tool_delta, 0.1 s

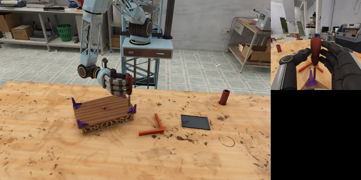R -32 467 745, 83 -3 -56, -56 2 -83, 28, tips 0 -28 176, 30 23 178, 0 24 178, -30 21 177. Camera 702, 1 56 83, 100 -2 0

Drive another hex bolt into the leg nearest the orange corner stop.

R486501498500499500485t500522492i500489497m500487495r500490497
